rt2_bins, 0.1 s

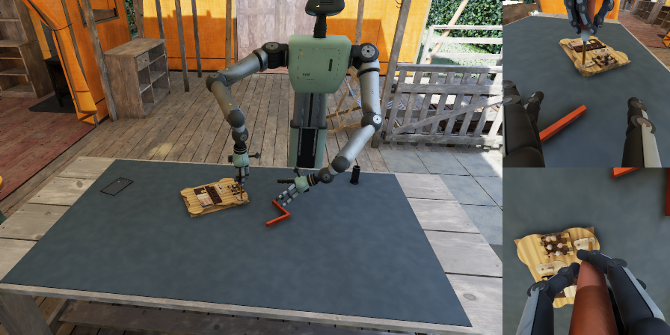R 518 -351 143, 0 -3 -100, 90 43 -1, 27, tips 0 -17 144, 23 -5 144, 0 28 148, -23 0 145. L 516 -157 89, 0 -91 -42, -100 0 0, 126, tips 0 76 145, 23 -102 130, 0 -74 147, -23 -102 129. Base. Camera 1805 -147 987, -85 -10 -52, -11 99 0

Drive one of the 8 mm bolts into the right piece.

0 128 128 128 128 128 128 230 128 128 128 128 128 128 128 128 128 128 128 128 128 128 128 128 128 128 0 128 128 128 128 128 128 128 128 128 128 128 128 128 128 128
